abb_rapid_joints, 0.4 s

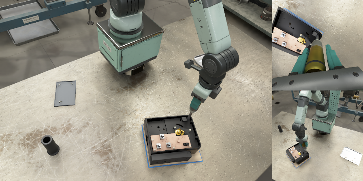R joints 6 35 7 104 2 44 -17, 474 -20 222, -3 9 -100, -27 96 9, 42. Camera 662 -489 829, -46 40 -80, 57 82 8
MoveAbsJ [6.2,34.5,6.9,103.8,1.6,43.8,-17.0], vmax, fine, tool0;
g_MoveTo 42.0;

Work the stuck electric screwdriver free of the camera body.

MoveAbsJ [6.2,34.8,6.8,103.8,1.6,43.5,-16.9], vmax, fine, tool0;
